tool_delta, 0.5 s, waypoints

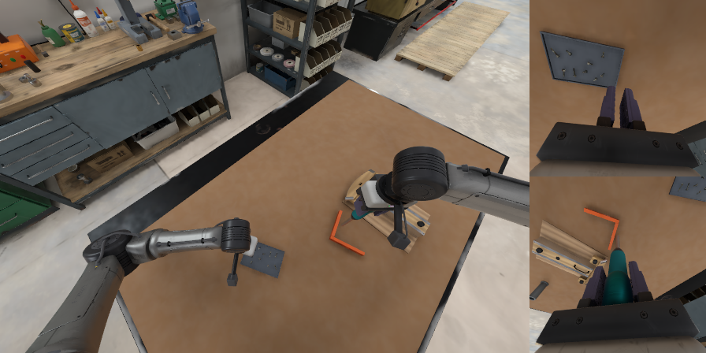R 269 442 162, 0 100 0, -100 0 -1, 34. L -74 649 97, 0 100 0, -95 0 31, 12. Base. Head 0 60. Camera 746, 0 87 50, 100 0 0

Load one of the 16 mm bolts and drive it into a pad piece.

R500500499500500500466 L504452485500500500506 B500500500
